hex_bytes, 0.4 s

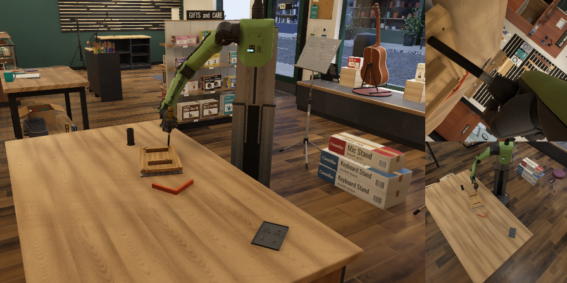R -251 593 1832, -41 2 -91, 91 12 -40, 0, tips 35 64 102, 20 39 67, 6 37 67, -9 35 60. Base. Camera 750, 0 34 94, 100 -1 0

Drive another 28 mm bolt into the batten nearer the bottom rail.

7E59277D38067A45A1FFF800800800800800800800800800800800800800800800
